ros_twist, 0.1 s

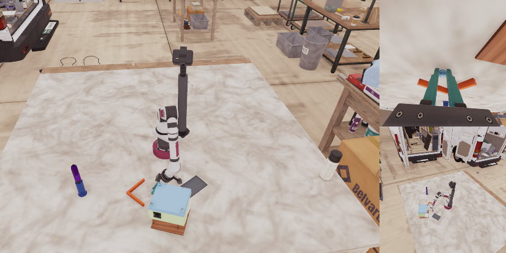R 308 161 16, 25 -44 -86, 87 50 -1, 18. Camera 1042 869 1292, -65 -43 -63, -57 82 3

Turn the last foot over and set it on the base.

twist: {linear: {x: -0.012, y: 0.019, z: 0.100}, angular: {x: 0.26, y: 0.08, z: -0.13}}
gripper: {position: 0.010}
